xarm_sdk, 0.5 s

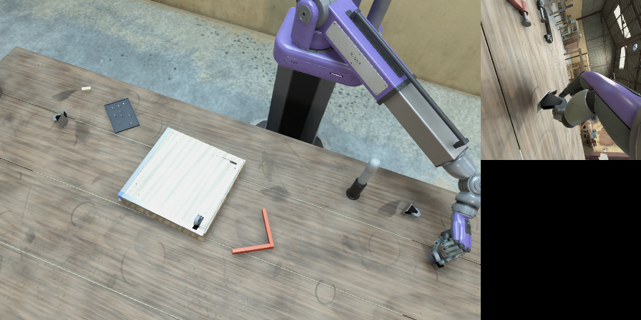R 565 569 70, 44 -42 -80, 86 45 23, 4, tips 14 36 121, 15 76 123, 7 33 70, -8 28 64, -17 31 57. Base. Camera 1111 70 1107, -52 -14 -85, -34 94 5
arm.set_servo_cartesian([565.3, 568.9, 69.8, 163.7, 34.0, 108.4])
arm.set_gripper_position(33)
arm.move_thumb(14.5, 35.7, 121.5)
arm.move_index(15.0, 76.1, 123.1)
arm.move_middle(7.0, 32.6, 70.0)
arm.move_ring(-8.0, 28.4, 63.9)
arm.move_little(-17.0, 30.9, 56.8)
base.move(0.0, 0.0, 0.0)

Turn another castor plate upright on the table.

arm.set_servo_cartesian([565.8, 571.0, 67.7, 174.3, 48.8, 128.6])
arm.set_gripper_position(0)
arm.move_thumb(17.3, 56.0, 113.3)
arm.move_index(17.0, 54.2, 119.2)
arm.move_middle(7.0, 32.6, 70.5)
arm.move_ring(-8.1, 28.4, 63.5)
arm.move_little(-16.6, 31.1, 57.2)
